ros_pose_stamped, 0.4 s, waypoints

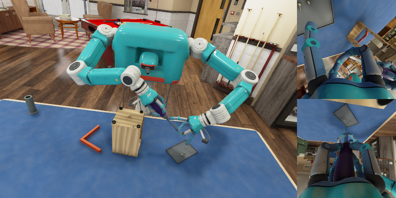R 435 92 238, 4 69 -72, -76 49 43, 25, tips 0 -19 123, 18 0 123, 0 19 122, -19 0 123. L 437 195 130, 0 -74 -67, 98 -13 14, 0, tips 0 4 111, 84 0 118, 0 -5 112, -83 0 118. Base. Camera 1038 39 695, -83 -1 -55, -9 99 11
right_pose: {position: {x: 0.4348, y: 0.0925, z: 0.2378}, orientation: {x: -0.384, y: 0.845, z: 0.330, w: 0.171}}
right_gripper: {position: 0.0249}
right_thumb: {thumb_x: 0.0000, thumb_y: -0.0194, thumb_z: 0.1226}
right_index: {index_x: 0.0184, index_y: 0.0000, index_z: 0.1230}
right_middle: {middle_x: 0.0000, middle_y: 0.0189, middle_z: 0.1222}
right_ring: {ring_x: -0.0190, ring_y: 0.0000, ring_z: 0.1231}
left_pose: {position: {x: 0.4367, y: 0.1948, z: 0.1300}, orientation: {x: 0.704, y: 0.582, z: -0.261, w: 0.312}}
left_gripper: {position: 0.0000}
left_thumb: {thumb_x: 0.0000, thumb_y: 0.0036, thumb_z: 0.1108}
left_index: {index_x: 0.0837, index_y: 0.0000, index_z: 0.1178}
left_middle: {middle_x: 0.0000, middle_y: -0.0052, middle_z: 0.1116}
left_ring: {ring_x: -0.0830, ring_y: 0.0000, ring_z: 0.1181}
base: {forward: 0.0000, left: 0.0000, turn_left: 0.000}

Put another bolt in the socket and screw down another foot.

right_pose: {position: {x: 0.4348, y: 0.0919, z: 0.2393}, orientation: {x: -0.384, y: 0.845, z: 0.330, w: 0.172}}
right_gripper: {position: 0.0101}
right_thumb: {thumb_x: 0.0000, thumb_y: 0.0007, thumb_z: 0.1116}
right_index: {index_x: -0.0106, index_y: -0.0030, index_z: 0.1049}
right_middle: {middle_x: -0.0010, middle_y: -0.0071, middle_z: 0.1071}
right_ring: {ring_x: 0.0110, ring_y: -0.0030, ring_z: 0.1041}
left_pose: {position: {x: 0.4361, y: 0.2110, z: 0.1124}, orientation: {x: 0.704, y: 0.583, z: -0.261, w: 0.311}}
left_thumb: {thumb_x: 0.0000, thumb_y: 0.0014, thumb_z: 0.1094}
left_index: {index_x: 0.0851, index_y: 0.0000, index_z: 0.1167}
left_middle: {middle_x: 0.0000, middle_y: -0.0010, middle_z: 0.1083}
left_ring: {ring_x: -0.0860, ring_y: 0.0000, ring_z: 0.1161}
